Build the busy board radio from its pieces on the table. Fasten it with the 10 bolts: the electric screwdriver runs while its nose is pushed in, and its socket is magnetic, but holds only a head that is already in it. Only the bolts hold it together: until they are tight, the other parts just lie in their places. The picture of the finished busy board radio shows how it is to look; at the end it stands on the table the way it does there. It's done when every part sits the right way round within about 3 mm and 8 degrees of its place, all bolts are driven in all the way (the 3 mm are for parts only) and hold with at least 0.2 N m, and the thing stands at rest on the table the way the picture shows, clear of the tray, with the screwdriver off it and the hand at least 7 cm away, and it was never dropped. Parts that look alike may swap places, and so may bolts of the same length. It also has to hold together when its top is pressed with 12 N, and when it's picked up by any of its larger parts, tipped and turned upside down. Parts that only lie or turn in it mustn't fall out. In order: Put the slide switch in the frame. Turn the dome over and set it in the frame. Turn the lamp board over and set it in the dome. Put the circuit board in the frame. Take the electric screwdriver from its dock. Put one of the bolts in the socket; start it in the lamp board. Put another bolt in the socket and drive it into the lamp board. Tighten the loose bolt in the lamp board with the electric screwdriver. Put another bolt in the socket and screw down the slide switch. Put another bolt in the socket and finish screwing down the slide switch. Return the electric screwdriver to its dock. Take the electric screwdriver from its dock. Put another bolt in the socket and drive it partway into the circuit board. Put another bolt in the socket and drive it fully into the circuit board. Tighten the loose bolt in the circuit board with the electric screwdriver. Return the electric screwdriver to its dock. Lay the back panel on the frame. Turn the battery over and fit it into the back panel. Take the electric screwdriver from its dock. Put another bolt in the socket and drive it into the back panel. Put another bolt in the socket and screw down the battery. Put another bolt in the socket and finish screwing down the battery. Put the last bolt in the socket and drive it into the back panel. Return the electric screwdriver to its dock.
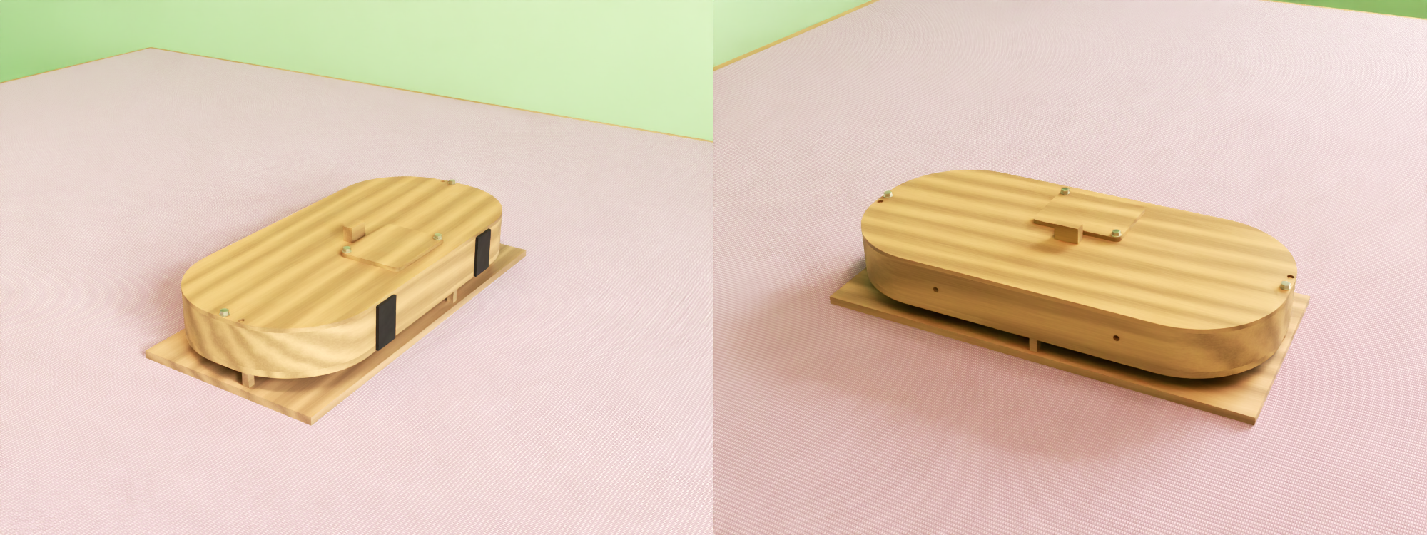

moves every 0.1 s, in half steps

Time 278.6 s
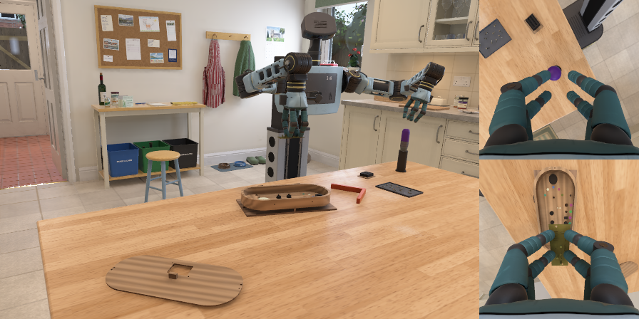C514 R546551550501600500524500403013t519486631i519515631m481515631r481486631e510516614 L697552672465594499498500600024t518520631i519480631m481480631r481520631e709526744

hold
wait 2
R499500503
R499506503
R499514503
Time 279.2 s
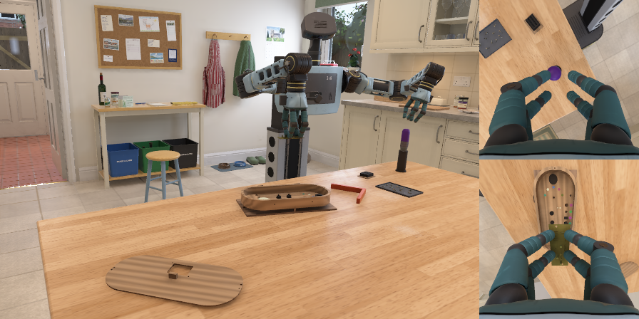C514 R546551550501600500524500403013t519486631i519515631m481515631r481486631e510516614 L697552672465594499498500600024t518520631i519480631m481480631r481520631e709526744

R499532503
R501548502
R501566502
R502576503
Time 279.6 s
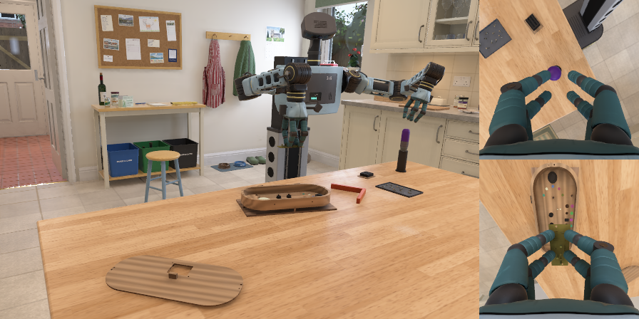C514 R547560550501600500524500403013t519486631i519515631m481515631r481486631e509519615 L697552672465594499498500600024t518520631i519480631m481480631r481520631e709526744

R500584504
R498586505
R497586504
R497582504
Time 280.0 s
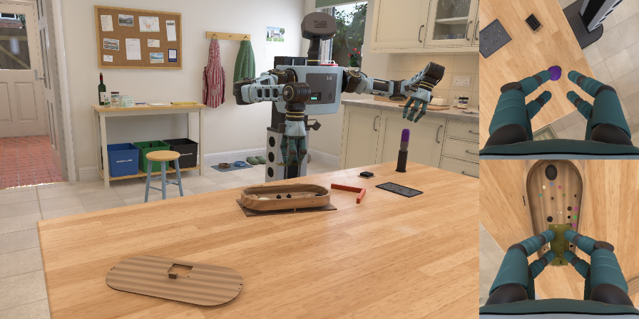C514 R546575550500600500524500403013t519486631i519515631m481515631r481486631e508523616 L697552672465594499498500600024t518520631i519480631m481480631r481520631e709526744

R498574501
R496562500
R497546502
R497530504
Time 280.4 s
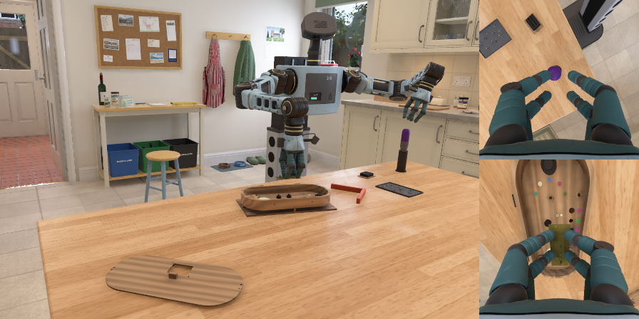C514 R546586550501600500524500403013t519486631i519515631m481515631r481486631e508526616 L697552672465594499498500600024t518520631i519480631m481480631r481520631e709526744

R499516503
hold
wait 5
R499500503
R499506503
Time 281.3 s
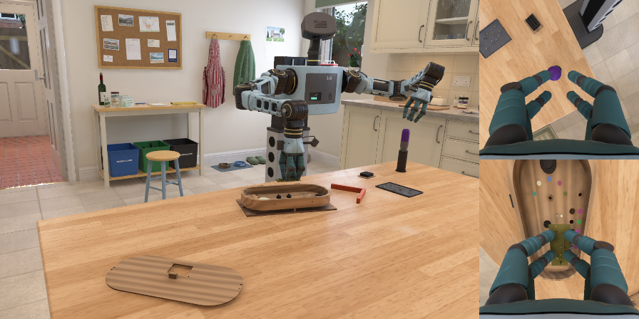C514 R546587550501600500524500403012t519486631i519515631m481515631r481486631e508527616 L697552672465594499498500600024t518520631i519480631m481480631r481520631e709526744

R499514503
R499524503
R500536504500502500500
R499544503
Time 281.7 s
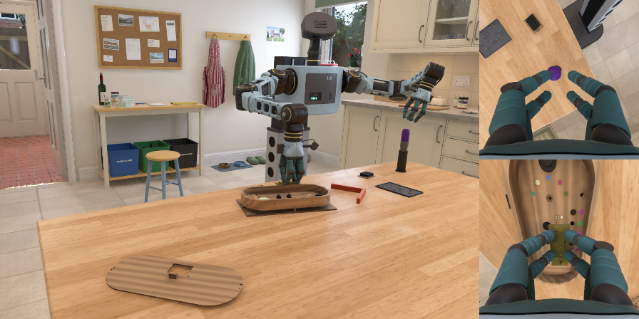C514 R546591550501600500524500403012t519487631i519515631m481515631r481486631e508528616 L697552672465594499498500600024t518520631i519480631m481480631r481520631e709526744

R501546502
R501546502502500499500e513510495
R502544503
R501534502
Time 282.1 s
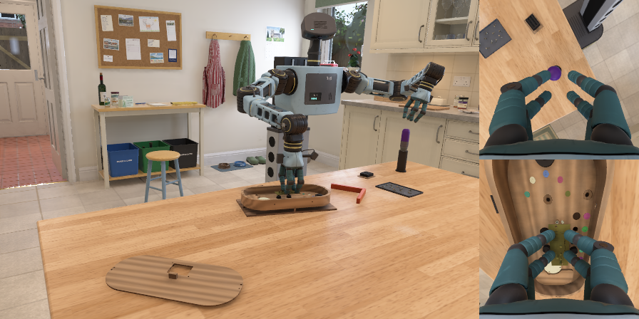C514 R546599550501600501523501403012t519487631i519515631m481515631r481486631e510530616 L697552672465594499498500600024t518520631i519480631m481480631r481520631e709527744

R499524503
R499512503
hold
hold
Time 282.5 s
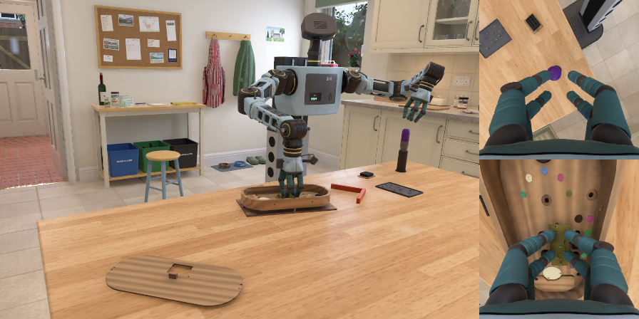C514 R546603550501600501523501403012t519487631i519515631m481515631r481486631e511531616 L697552672465594499498500600024t518520631i519480631m481480631r481520631e709527744

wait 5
R498500501
R498502501497500499500
R498504501
R498504501
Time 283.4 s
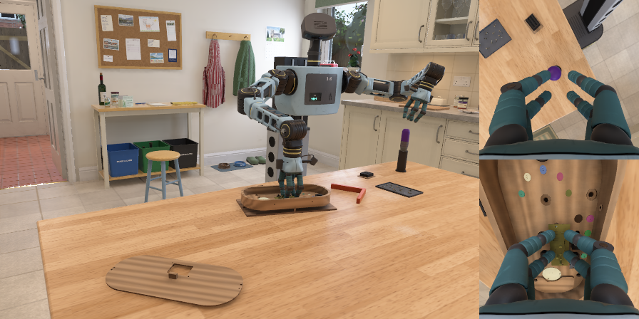C514 R546603550501600500523500403012t519487631i519515631m481515631r481486631e510532616 L697552672465594499498500600024t518520631i519480631m481480631r481520631e709527744

R498504501499500498500
R499504503
R499504503
hold
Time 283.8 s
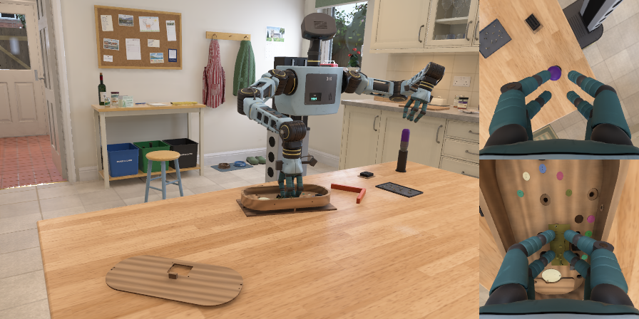C514 R546604550502600500523499403012t519487631i519515631m481515631r481486631e510532616 L697552672465594499498500600024t518520631i519480631m481480631r481520631e709527744

R499502503
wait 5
Rm500494498r500506498
Rt500501499i500497499m500497499r500503499
Rt500497500i500502500m500501500r500498500
Rt500494500i500505500m500505500r500495500
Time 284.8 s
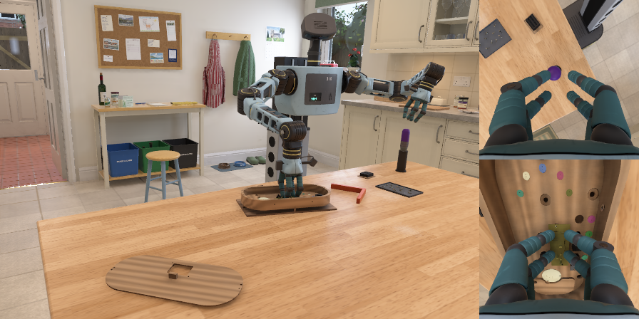C514 R546604550502600500523499403013t519486631i519515631m481515631r481486631e510532616 L697552672465594499498500600024t518520631i519480631m481480631r481520631e709527744

Rt500493500i500506500r500494500
Ri500504500m500506500r500493500
hold
Rt500497501
Rm500503501
Rm500503501r500497501
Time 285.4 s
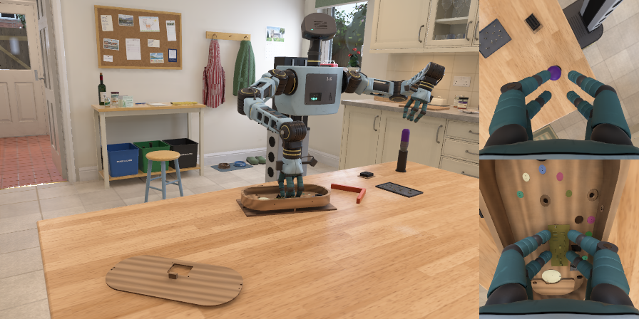C514 R546605550502600500523499403023t519481631i519520631m481519630r481480630e510532616 L697552672465594499498500600024t518520631i519480631m481480631r481520631e709527744

hold
R498496501t500497501m500504501
R498492501
R497478499r500497501
R497464499m500503501
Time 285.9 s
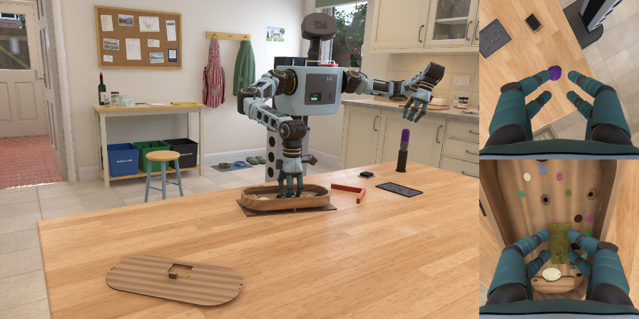C514 R546603550502600500523499403026t519478632i519520631m481522631r481478631e510532616 L697552672465594499498500600024t518520631i519480631m481480631r481520631e709527744

R498444501m500500501r500500501
R499432503t500501500m500498500r500502500
R500436504t500502499
R499450503
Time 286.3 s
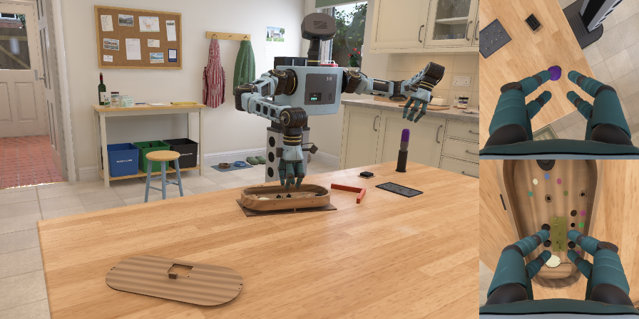C514 R546592550502600499523499403025t519479631i519520631m481521631r481479631e508528616 L697552672465594499498500600024t518520631i519480631m481480631r481520631e709527744

R499470503
R500486500
hold
hold
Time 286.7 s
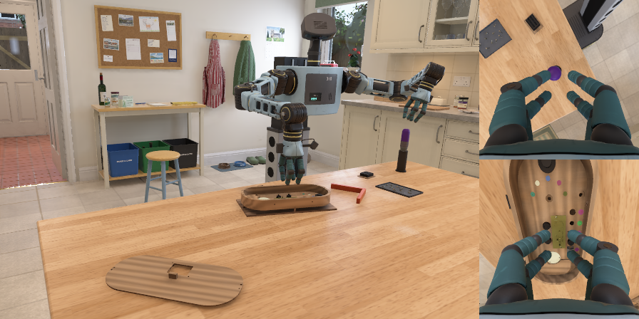C514 R546590550502600500523499403024t519480631i519520631m481521631r481480631e508527616 L697552672465594499498500600024t518520631i519480631m481480631r481520631e709527744

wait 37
R499496503
R501486502
R501472502
R501450502
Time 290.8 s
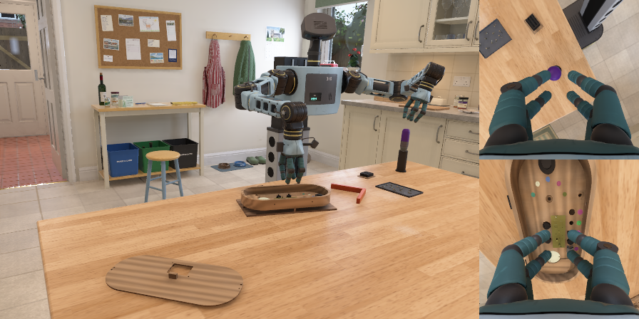C514 R546588550502600500523499403024t519480631i519520631m481521631r481480631e508527616 L697552672465594499498500600024t518520631i519480631m481480631r481520631e709527744

R501430502
R502410499
R501398497
R501394497
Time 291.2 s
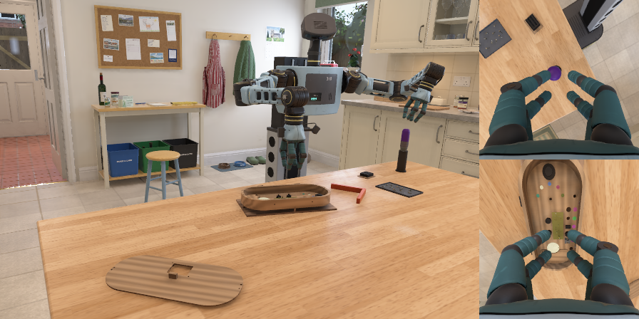C514 R546574550502600500523499403024t519480631i519520631m481520631r481480631e507524616 L697552672465594499498500600024t518520631i519480631m481480631r481520631e709527744

R498396501e513466490
R499404503 Le499498498
R498420505
R501444506
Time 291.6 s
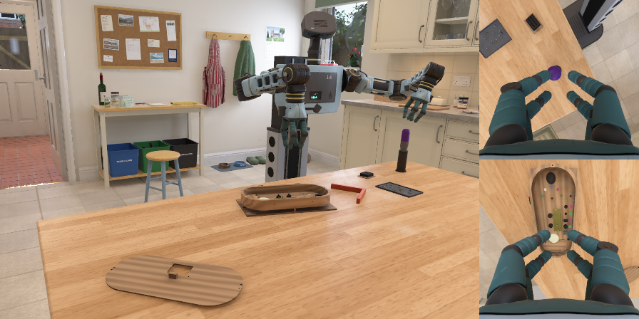C514 R546559549502600500523499403024t519480631i519520631m481520631r481480631e509519615 L697552672465594499498500600024t518520631i519480631m481480631r481520631e709526744

R503462505
R502480503
hold
hold
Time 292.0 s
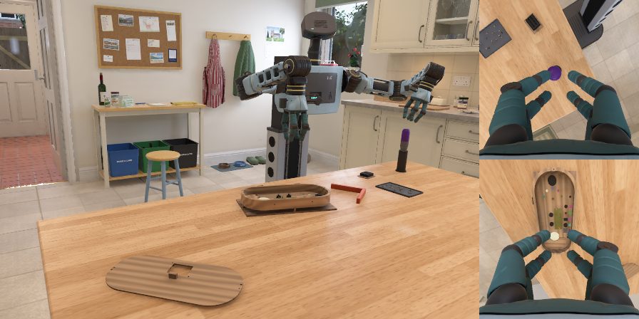C514 R547553550502600500523499403024t519480631i519520631m481520631r481480631e510518614 L697552672465594499498500600024t518520631i519480631m481480631r481520631e709527744

hold
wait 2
B500500503
B500501512
B501503526
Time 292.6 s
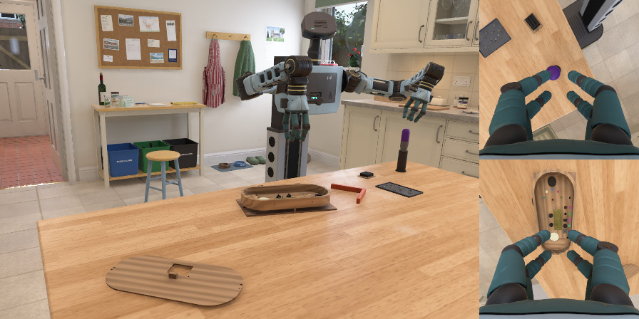C514 R549553549502600500524499403024t519480631i519520631m481520631r481480631e511518613 L698552674465594499496500600024t518520631i519480631m481480631r481520631e709527746

B502505541
B502506554
B502507564
B502508571
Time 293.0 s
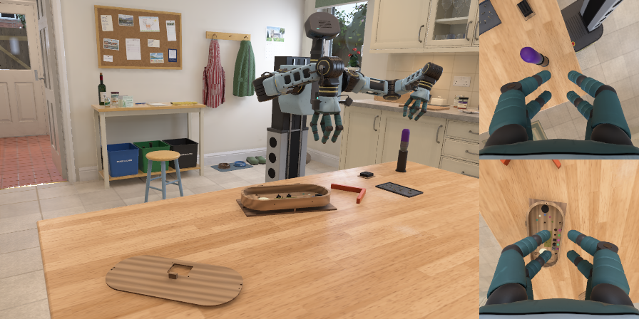C514 R576553547502600500538500407024t519480631i519520631m481520631r481480631e530518605 L706552691466594494482500598024t518520631i519480631m481480631r481520631e706527764

B502508575
B502508577
B502508575
B502508569
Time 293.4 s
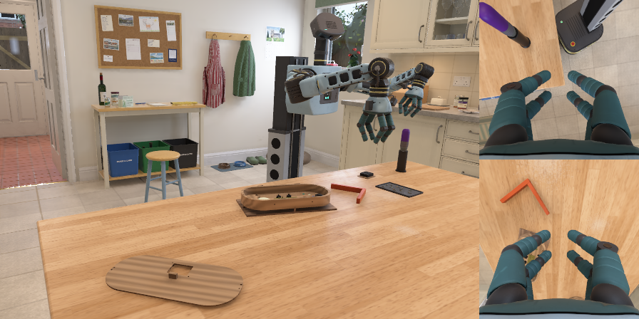C514 R617553551502600501557500418024t519480631i519520631m481520631r481480631e559518597 L712552720468594486461500592024t518520631i519480631m481480631r481520631e697527791

B501507561
B501506550
B501504537
B501502521
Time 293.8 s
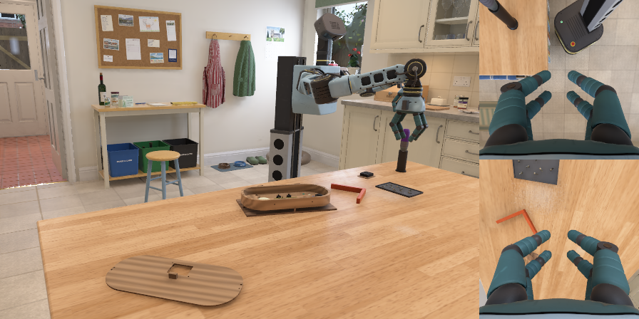C514 R644553559502600501569499427024t519480631i519520631m481520631r481480631e580518596 L714552740471594481448501585024t518520631i519480631m481480631r481520631e688527809

hold
hold
hold
hold
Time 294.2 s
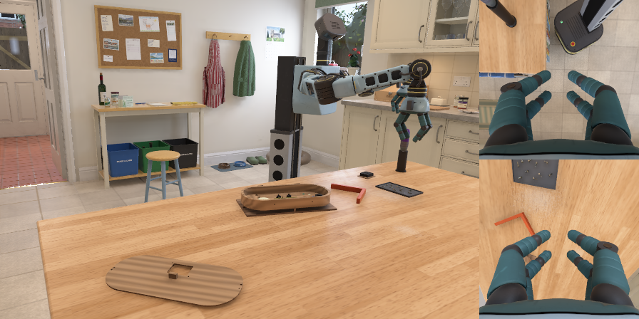C514 R647553560502600501570500428024t519480631i519520631m481520631r481480631e582518596 L713552742471594481447500585024t518520631i519480631m481480631r481520631e687527810

hold
hold
hold
hold
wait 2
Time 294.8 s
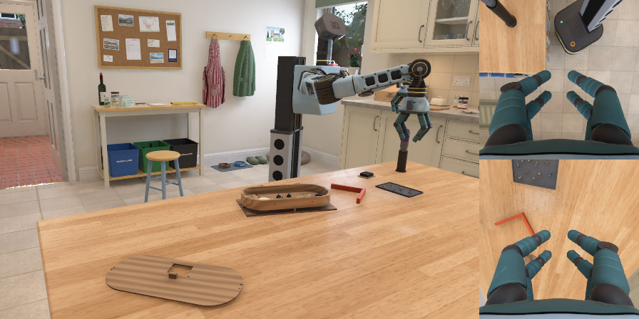C514 R647553560502600501570499428024t519480631i519520631m481520631r481480631e582518596 L713552742471594481447500585024t518520631i519480631m481480631r481520631e687527810

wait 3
Rt500499501i500501501m500501500r500499500
Rt500490503i500511503m500510502r500490502
Rt500474504i500527504m500526503r500474503
Rt500463501i500539501m500539501r500461501
Rt500465498i500537498m500538498r500462498
